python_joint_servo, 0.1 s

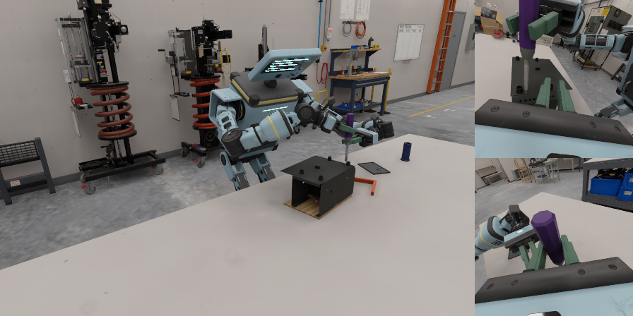R joints 103 27 -57 94 -110 47 5, 649 3 302, 53 76 -37, 82 -57 0, 29. L joints 90 21 -41 63 -54 83 -73, 595 55 226, -24 -96 -14, -97 24 0, 14. Torso joints 361. Base. Camera 1378 -1003 624, -80 50 -35, 54 84 -4
right.servo_j([1.794, 0.475, -0.987, 1.647, -1.917, 0.824, 0.083])
right.gripper.move(0.029)
left.servo_j([1.578, 0.367, -0.713, 1.097, -0.936, 1.455, -1.277])
left.gripper.move(0.014)
torso.move(0.361)
base.move(0.000, 0.000, 0.000)

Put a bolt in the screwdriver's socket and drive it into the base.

right.servo_j([1.799, 0.470, -0.989, 1.639, -1.916, 0.829, 0.079])
right.gripper.move(0.000)
left.servo_j([1.579, 0.366, -0.713, 1.096, -0.936, 1.456, -1.278])
